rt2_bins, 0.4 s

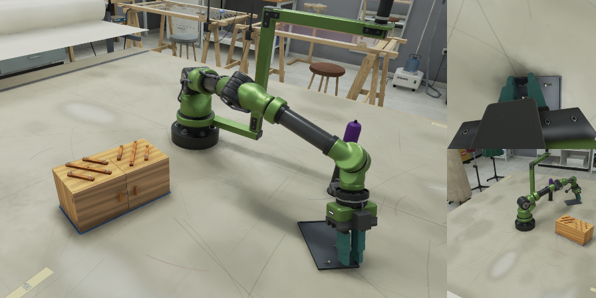R 272 608 788, 26 27 -93, 72 -69 -1, 23. Camera 879 607 1348, -75 -42 -51, -52 85 6

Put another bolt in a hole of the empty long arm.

0 129 127 123 128 128 128 201
